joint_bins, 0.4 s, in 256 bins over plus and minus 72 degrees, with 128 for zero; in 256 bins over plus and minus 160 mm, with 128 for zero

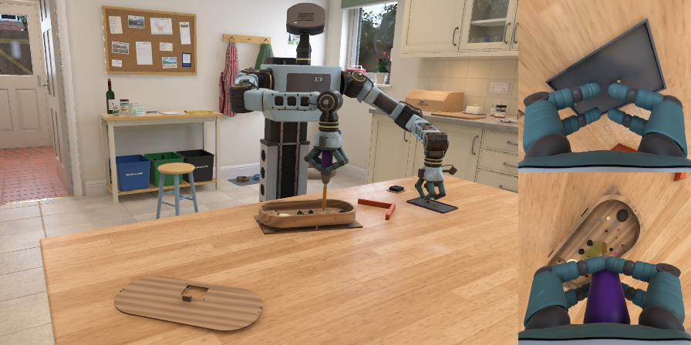R joints 80 28 -81 75 81 -91 6, 556 -138 921, 0 1 -100, 77 64 1, 0, tips 19 -6 107, 19 8 107, -19 15 108, -19 -14 108. L joints 45 46 -55 80 60 -84 -168, 513 316 777, 0 2 -100, 97 -23 0, 8, tips 19 12 109, 19 -12 109, -19 -12 109, -19 12 109. Torso joints 690. Base. Camera 1630 -737 1228, -91 32 -25, 33 94 2

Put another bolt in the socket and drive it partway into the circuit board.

128 132 126 132 129 129 128 0 128 128 128 128 128 128 128 128 128 128 128 128 128 128 128 128 128 128 128 18 128 128 128 128 128 128 128 128 128 128 128 128 129 128 128 128
